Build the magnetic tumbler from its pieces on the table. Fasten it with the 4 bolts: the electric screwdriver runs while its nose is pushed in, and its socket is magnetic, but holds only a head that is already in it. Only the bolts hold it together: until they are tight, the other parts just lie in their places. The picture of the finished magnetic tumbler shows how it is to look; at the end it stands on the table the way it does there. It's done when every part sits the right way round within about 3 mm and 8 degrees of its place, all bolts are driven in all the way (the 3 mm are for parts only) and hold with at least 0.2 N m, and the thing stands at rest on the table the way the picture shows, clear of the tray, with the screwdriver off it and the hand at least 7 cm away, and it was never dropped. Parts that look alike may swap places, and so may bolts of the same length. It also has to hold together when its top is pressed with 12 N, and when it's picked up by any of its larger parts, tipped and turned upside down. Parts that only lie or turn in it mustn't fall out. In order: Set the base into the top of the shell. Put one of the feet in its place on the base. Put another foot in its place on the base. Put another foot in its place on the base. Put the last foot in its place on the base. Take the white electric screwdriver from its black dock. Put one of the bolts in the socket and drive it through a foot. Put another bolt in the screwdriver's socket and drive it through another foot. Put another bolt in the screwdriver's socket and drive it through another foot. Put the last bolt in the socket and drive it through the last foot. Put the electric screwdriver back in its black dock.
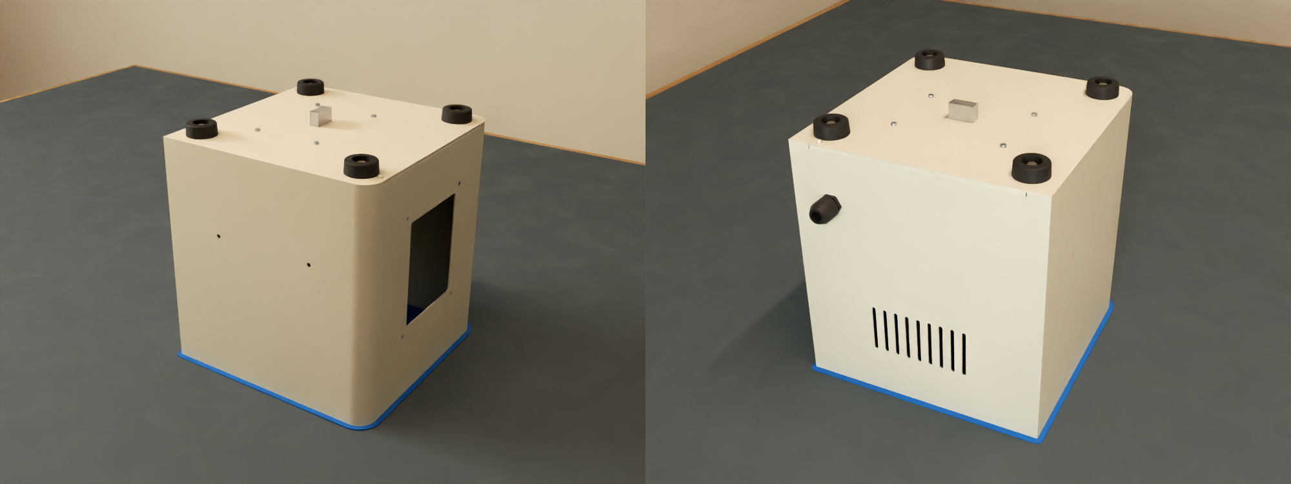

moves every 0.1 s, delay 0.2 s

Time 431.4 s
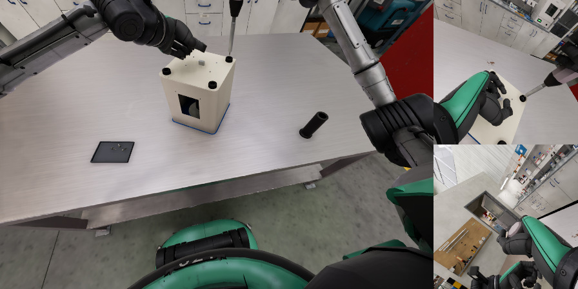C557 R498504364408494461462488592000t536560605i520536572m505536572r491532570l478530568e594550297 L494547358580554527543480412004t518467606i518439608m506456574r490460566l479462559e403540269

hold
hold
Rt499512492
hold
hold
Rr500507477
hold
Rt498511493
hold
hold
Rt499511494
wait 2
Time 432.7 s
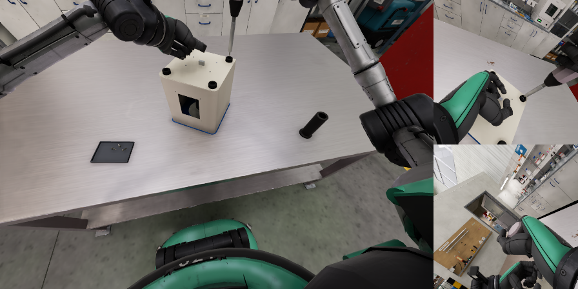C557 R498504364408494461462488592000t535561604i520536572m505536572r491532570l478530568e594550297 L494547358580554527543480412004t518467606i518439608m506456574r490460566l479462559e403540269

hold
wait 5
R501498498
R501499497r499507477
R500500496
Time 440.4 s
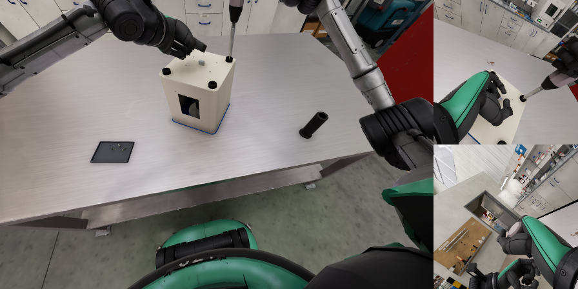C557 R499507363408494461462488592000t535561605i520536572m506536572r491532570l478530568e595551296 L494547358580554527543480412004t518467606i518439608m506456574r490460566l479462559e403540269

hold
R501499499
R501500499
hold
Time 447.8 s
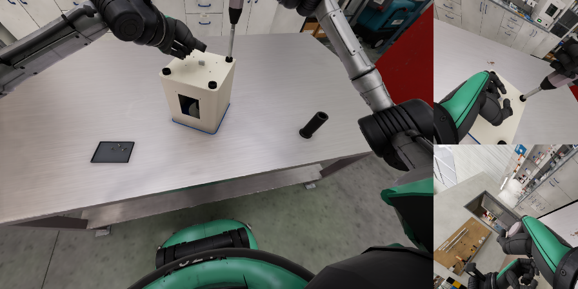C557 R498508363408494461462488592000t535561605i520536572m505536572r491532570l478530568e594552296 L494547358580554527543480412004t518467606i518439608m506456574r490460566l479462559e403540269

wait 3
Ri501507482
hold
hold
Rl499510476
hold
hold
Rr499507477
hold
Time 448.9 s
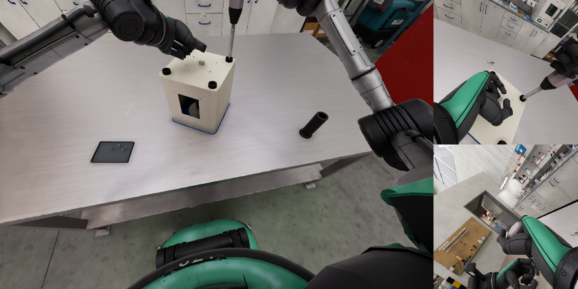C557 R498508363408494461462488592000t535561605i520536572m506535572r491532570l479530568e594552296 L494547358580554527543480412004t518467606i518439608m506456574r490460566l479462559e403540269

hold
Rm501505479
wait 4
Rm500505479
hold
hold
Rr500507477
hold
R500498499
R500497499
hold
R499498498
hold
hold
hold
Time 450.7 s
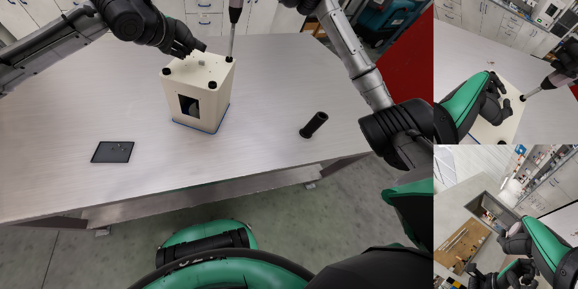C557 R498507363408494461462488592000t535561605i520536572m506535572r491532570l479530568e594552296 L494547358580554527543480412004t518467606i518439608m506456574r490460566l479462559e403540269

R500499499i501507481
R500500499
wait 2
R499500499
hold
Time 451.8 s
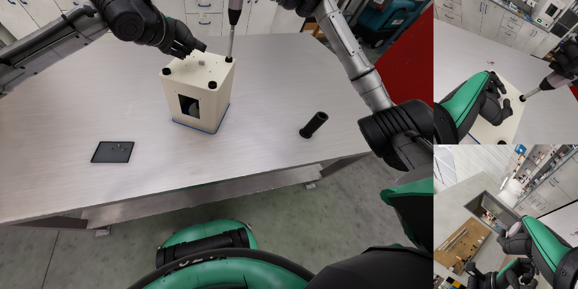C557 R498508363408494461462488592000t535561605i520536572m505535572r491532570l479530568e594552296 L494547358580554527543480412004t518467606i518439608m506456574r490460566l479462559e403540269

hold
hold
Rm499505479
hold
hold
hold
Rm500505479
hold
hold
hold
Rr500507477
hold
hold
Ri501507482
hold
hold
hold
hold
hold
Rm501505479
hold
hold
hold
hold
Rm500505479
hold
hold
hold
Rr499507477
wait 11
Rm499505479
hold
hold
hold
hold
Rm500505479
Rr500507477
hold
hold
hold
R499500499l500511476
R499501499
R499502499
R500503500l499511476
R500504500
R500504501m500505479
hold
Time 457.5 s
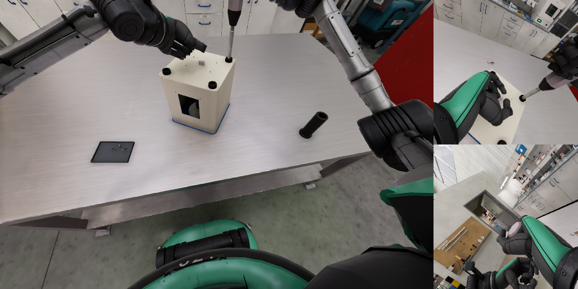C557 R498509363408495461462487592000t535561605i520536572m505535572r491532570l479530568e594552296 L494547358580554527543480412004t518467606i518439608m506456574r490460566l479462559e403540269

hold
hold
Rl498510476
hold
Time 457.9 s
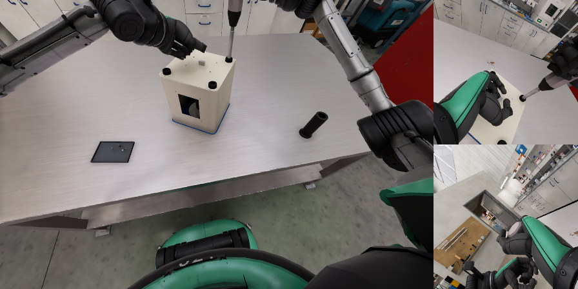C557 R498509363408495461462487592000t535561605i520536572m505535572r491532570l479530568e594552296 L494547358580554527543480412004t518467606i518439608m506456574r490460566l479462559e403540269

Rr499507477
hold
R501503500l499511476
R501504500
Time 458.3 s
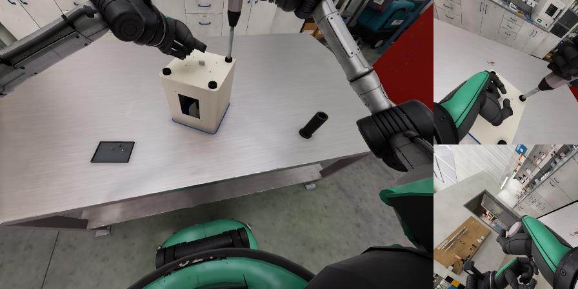C557 R498509363408495461462487592000t535561605i520536572m505535572r491532570l479529568e594553296 L494547358580554527543480412004t518467606i518439608m506456574r490460566l479462559e403540269

R500504501
R500504501
R500505501
hold
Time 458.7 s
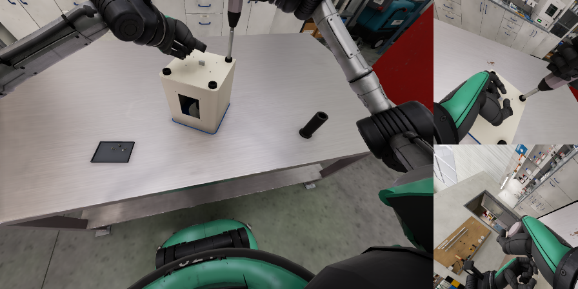C557 R498510363408495461462487591000t535561605i520536572m505535572r491532570l479530568e594553296 L494547358580554527543480412004t518467606i518439608m506456574r490460566l479462559e403540269

hold
R501504501i500507481
R501505501
hold
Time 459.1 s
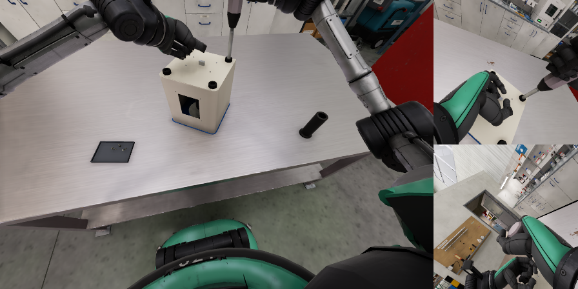C557 R498510363408495461462487591000t535561605i520536572m505535572r491532570l479530568e594553296 L494547358580554527543480412004t518467606i518439608m506456574r490460566l479462559e403540269

hold
R500505501
hold
hold
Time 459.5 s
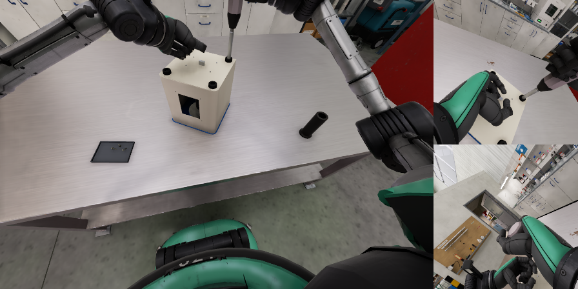C557 R498510363408495461462487591000t535561605i519536572m505535572r491532570l479530568e594553296 L494547358580554527543480412004t518467606i518439608m506456574r490460566l479462559e404540269

hold
R501505501
hold
hold
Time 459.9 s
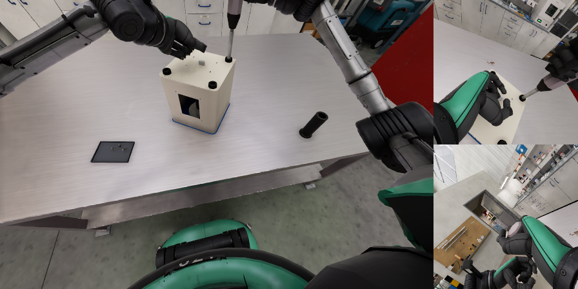C557 R498511363408495461462487591000t535561605i519536572m505535572r491532570l479530568e594553296 L494547358580554527543480412004t518467606i518439608m506456574r490460566l479462559e404540269

hold
R500505502
Ri501507482
R501505501
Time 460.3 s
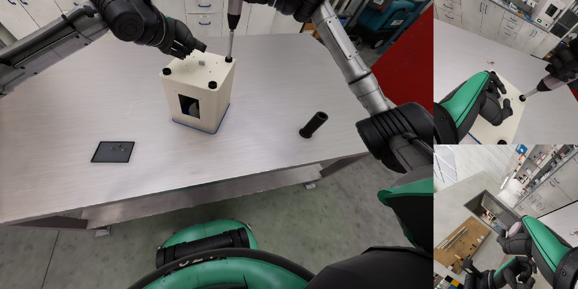C557 R498511363408495461462487591000t535561605i519536572m505535572r491532570l479530568e594554296 L494547358580554527543480412004t518467606i518439608m506456574r490460566l479462559e404540269

R501505501
hold
hold
hold
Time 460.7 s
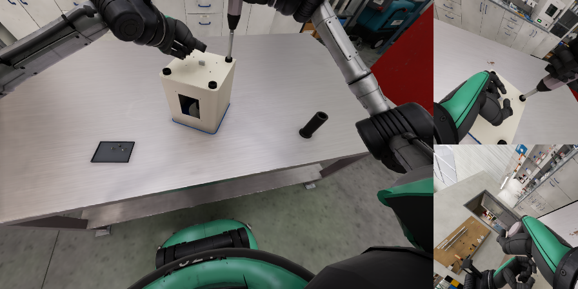C557 R498511363408495461462487591000t535561605i520536572m505535572r491532570l479530568e594554296 L494547358580554527543480412004t518467606i518439608m506456574r490460566l479462559e404540269

R500505501
hold
R501505501
hold
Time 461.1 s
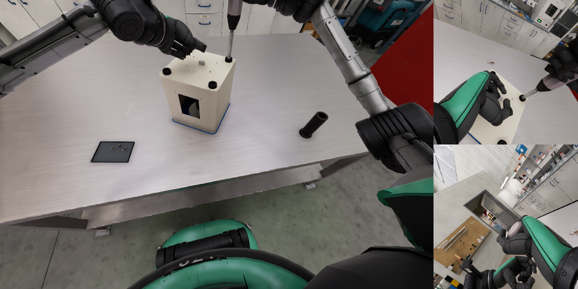C557 R498511363408495461462487591000t535561605i520536572m505535572r491532570l479530568e594554296 L494547358580554527543480412004t518467606i518439608m506456574r490460566l479462559e404540269

R501505502
hold
Rl498511476
hold
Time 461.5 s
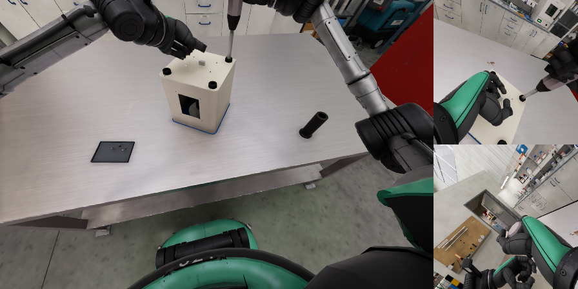C557 R498511363408495460461487591000t536561605i520536572m505535572r491532570l479529568e594554296 L494547358580554527543480412004t518467606i518439608m506456574r490460566l479462559e404540269

hold
hold
hold
R500506501e448552499
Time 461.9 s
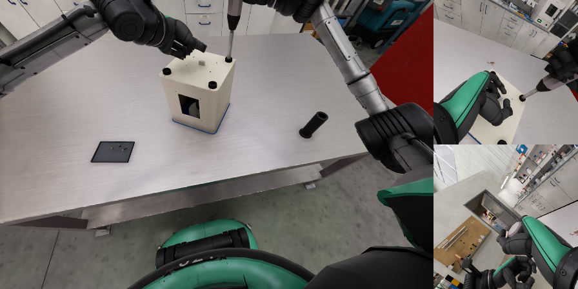C557 R498511363408495461461487591000t536561605i520536572m505535572r491532570l479529568e594554296 L494547358580554527543480412004t518467606i518439608m506456574r490460566l479462559e404540269

hold
R504507506
R501502502t499511493
R502500501r499508477
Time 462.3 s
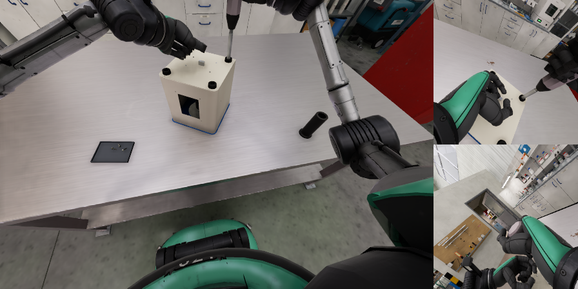C557 R498511363408496460461485591000t536564603i520536571m506535571r491531569l479529568e581566296 L494547358580554527543480412004t518467606i518439608m506456574r490460566l479462559e404540269

R502497501
R501494500
R500490499m500506480l498512477
R500484498
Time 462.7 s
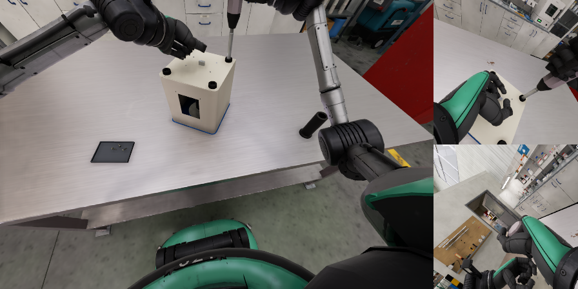C557 R498510363408495460461485591000t537564603i520536571m506535571r491531569l479529568e580566296 L494547358580554527543480412004t518467606i518439608m506456574r490460566l479462559e403540269

R501480496
R500485497
R500491500
R500495501m499506480
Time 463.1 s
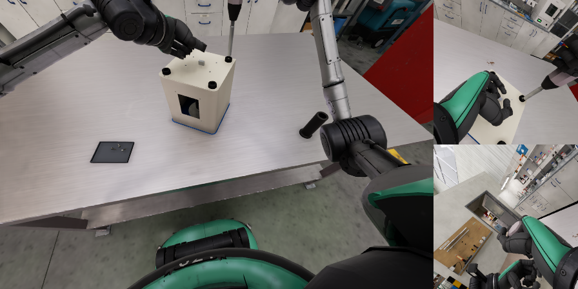C557 R498504363408494461462487591000t537565602i520536571m506535571r491531569l479528568e580563298 L494547358580554527543480412004t518467606i518439608m506456574r490460566l479462559e403540269

R501498500i500506482
hold
R500499498500500499500t497509494
R500499499r498508477
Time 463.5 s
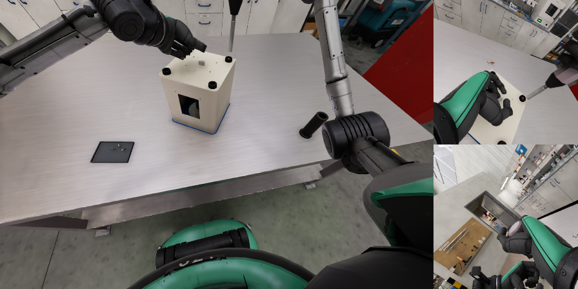C557 R498503363408494461462488592000t537565602i520536571m506535571r491531569l479528568e581562298 L494547358580554527543480412004t518467606i518439608m506456574r490460566l479462559e403540269

hold
Rl499512477
hold
hold
hold
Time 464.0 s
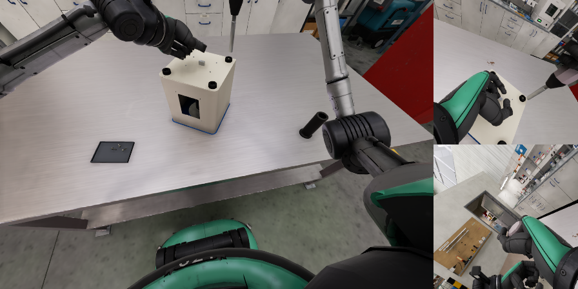C557 R498503363408494461462488592000t536565602i520536571m506535571r491531569l479528567e581562298 L494547358580554527543480412004t518467606i518439608m506456574r490460566l479462559e403540269

Rm499506481l498512477
hold
hold
hold
hold
Ri501506482
hold
hold
hold
Rm500506481r499508477
hold
hold
hold
hold
hold
hold
hold
Rm499506481
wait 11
Rm499506482
Rr498508477
hold
Rl498511477
hold
Ri500506481
Rm500506482
hold
hold
hold
Rr499508477l498512477
hold
hold
hold
L500498499
Ri501506481 L498495498
L495492496500501501500
L487491491499503503500
L478493486499504505500
Rl499512477 L469497480498506507500
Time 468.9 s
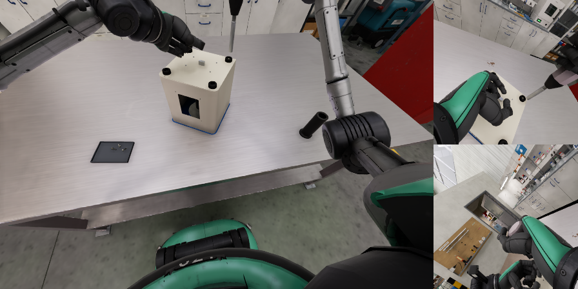C557 R498503363408494461462488592000t536565602i520536571m506535571r491531569l479528567e580562298 L489545355579557524541480411004t518467606i518439608m506456574r490460566l479462559e401538268

L463501477498508509500
L460507475498510511500
L459513473498511513500e475494470
Rl498512477 L459517473498511513500
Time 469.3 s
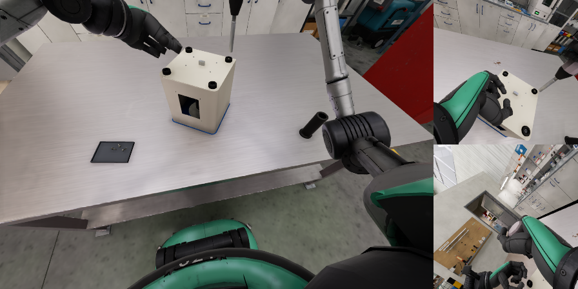C557 R498503363408494461462488592000t536565602i520536571m506535571r491531569l479528568e581562298 L476546346573566515535483408004t518467606i518439608m506456574r490460566l479462559e392536258

L460520475499511513500
Rm499507482 L462522476499511513500
L464524477499511513500
L466526479500511513500
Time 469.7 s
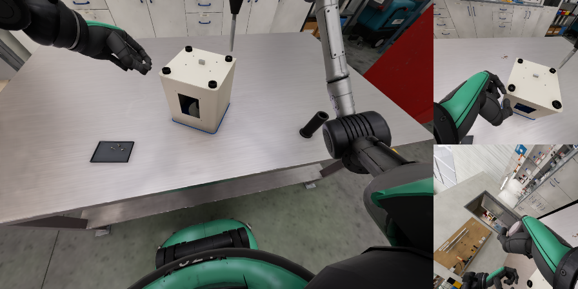C557 R498503363408494461462488592000t536565602i520536571m505535571r491531569l479528568e581562298 L456556333559581502521487403004t518467606i518439608m506456574r490460566l479462559e383535244

L467530479501511513500e490497471
L467532478502511513500
L468533478502511513500
L470535479502511513500
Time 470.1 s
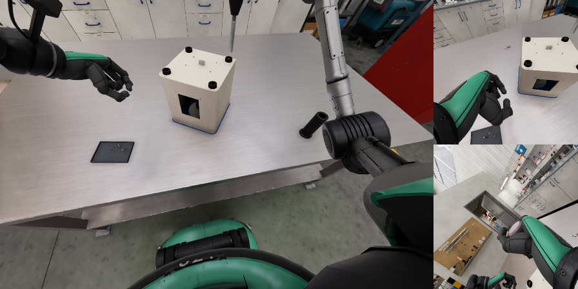C557 R498504363408494461462488592000t536565602i520536571m505535571r491531569l479528568e581562299 L441570324542591495507492401004t518467606i518439608m506456574r490460566l479462559e378535231

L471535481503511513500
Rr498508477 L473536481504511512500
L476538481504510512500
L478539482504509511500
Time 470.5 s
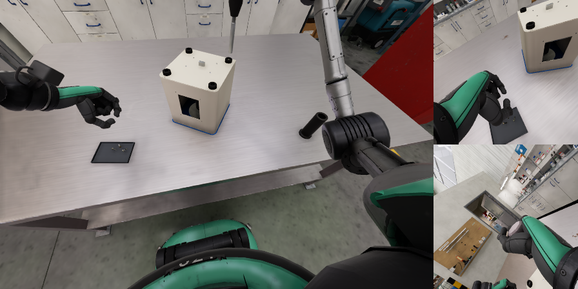C557 R498504363408494461462488592000t536565602i520536571m505535571r491531569l479528567e581562298 L429586316523597494492496400004t518467606i518439608m506456574r490460566l479462559e376535219

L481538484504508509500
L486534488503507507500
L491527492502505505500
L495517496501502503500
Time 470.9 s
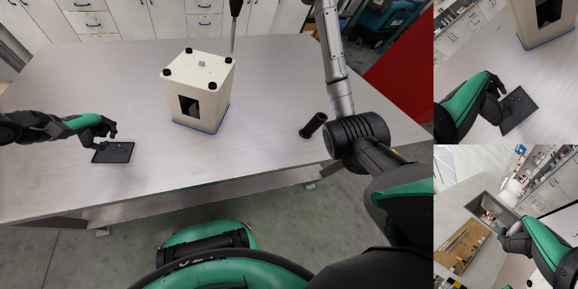C557 R498504363408494461462488592000t536565602i520536571m505535571r491531569l479528567e581562299 L421601310511599497482499402004t518467606i518439608m506456574r490460566l479462559e376535212

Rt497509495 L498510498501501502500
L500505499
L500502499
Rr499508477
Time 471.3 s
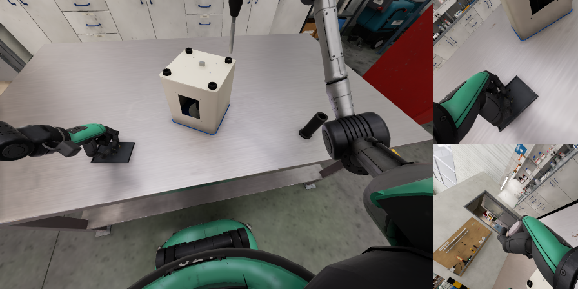C557 R498504363408494461462488592000t536565603i520536571m505535571r491531569l479528567e581562298 L420607309508600498479500402004t518467606i518439608m506456574r490460566l479462559e376536212

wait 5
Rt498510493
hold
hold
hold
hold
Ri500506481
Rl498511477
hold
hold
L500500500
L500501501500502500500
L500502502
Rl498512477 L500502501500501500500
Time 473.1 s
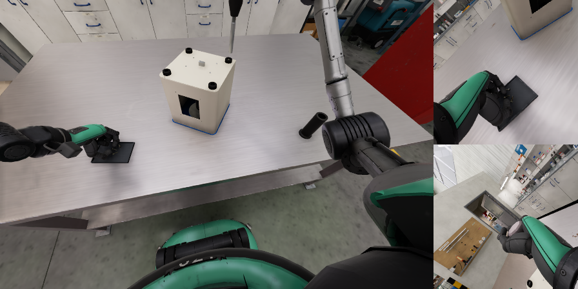C557 R498504363408494461462488592000t536565602i520536571m505535571r491531569l479528567e581562298 L420607309508600498478500403004t518467606i518439608m506456574r490460566l479462559e376536212

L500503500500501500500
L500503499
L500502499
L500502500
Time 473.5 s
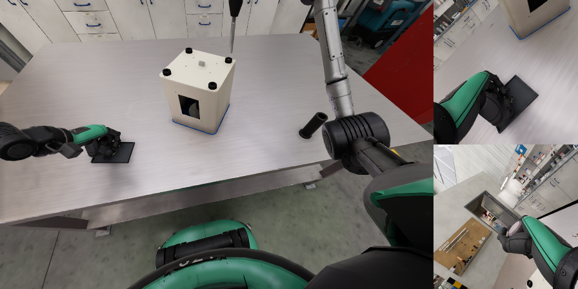C557 R498504363408494461462488592000t536565602i520536571m505535571r491531569l479528567e581562298 L420608310508600498476500403004t518467606i518439608m506456574r490460566l479462559e376537213

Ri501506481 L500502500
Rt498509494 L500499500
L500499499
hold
